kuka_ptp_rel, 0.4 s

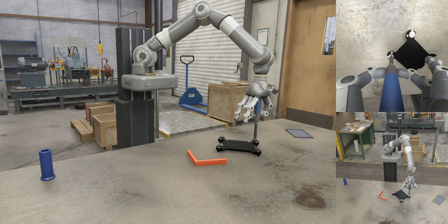R joints -50 51 -27 86 10 59 97, 593 322 144, 0 -2 -100, -14 -99 2, 22, tips 0 -25 157, 30 94 176, 0 20 159, -30 94 176. Torso joints 800. Base. Camera 1335 -644 426, -83 52 -22, 53 85 0

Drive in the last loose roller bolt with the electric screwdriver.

PTP_REL {A1 0.12, A2 0.50, A3 0.19, A4 -0.02, A5 0.36, A6 -0.54, A7 0.06}
GRIP(7.7)
SET_thumb({thumb_x 0.0, thumb_y -0.7, thumb_z 1.2})
SET_middle({middle_x 0.0, middle_y -0.7, middle_z -1.4})
